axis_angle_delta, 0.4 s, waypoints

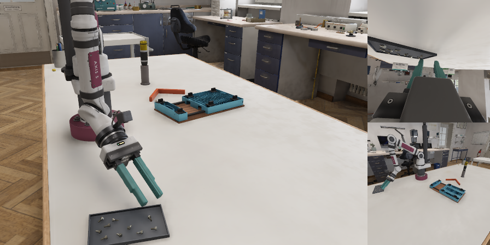R 40 -463 794, 30 -79 -54, 94 35 1, 28. Camera -107 -1009 1186, 35 86 -38, 93 -38 0

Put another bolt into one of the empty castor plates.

position: -1.2 -2.1 -0.6; rotation: -0.54 -0.11 -0.83 15.3
